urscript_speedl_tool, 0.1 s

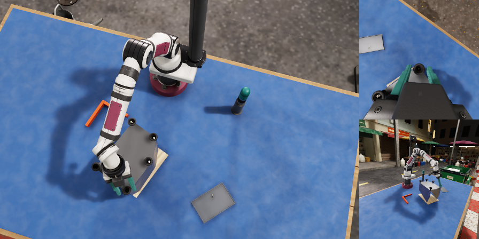R -192 1103 100, 10 93 -37, -97 0 -26, 42. Camera 1307, -1 95 30, 100 1 0

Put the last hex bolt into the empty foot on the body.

speedl(in_tool([0.014, -0.010, -0.027, 0.00, 0.00, 0.00]), a=5)
rq_move(122)
